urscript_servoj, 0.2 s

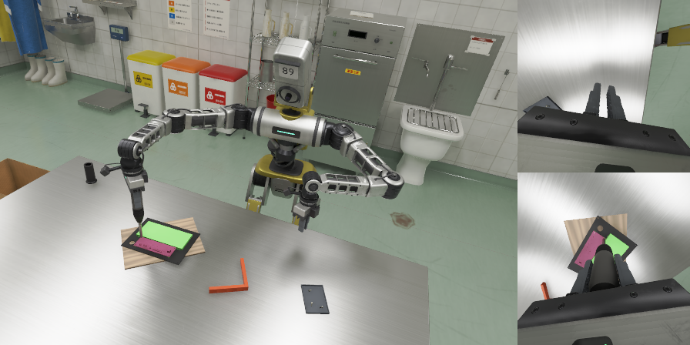R joints 98 47 -96 49 -86 94 -132, 555 -432 196, 0 0 -100, -72 -70 0, 38. L joints 76 45 -83 119 -100 92 -42, 370 151 105, 0 0 -100, -91 42 0, 13. Torso joints 364. Base. Camera 1426 184 986, -83 -18 -53, -26 96 9
servoj([1.7076, 0.8150, -1.6676, 0.8631, -1.5019, 1.6341, -2.2974]) # right
rq_move(168) # right
servoj([1.3352, 0.7932, -1.4547, 2.0789, -1.7394, 1.6058, -0.7330]) # left
rq_move(225) # left
set_torso([0.364])
set_base([0.000, 0.000, 0.0000])

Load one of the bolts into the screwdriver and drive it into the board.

servoj([1.7039, 0.8155, -1.6678, 0.8624, -1.5017, 1.6311, -2.2989]) # right
rq_move(191) # right
servoj([1.3351, 0.7924, -1.4549, 2.0777, -1.7391, 1.6060, -0.7333]) # left
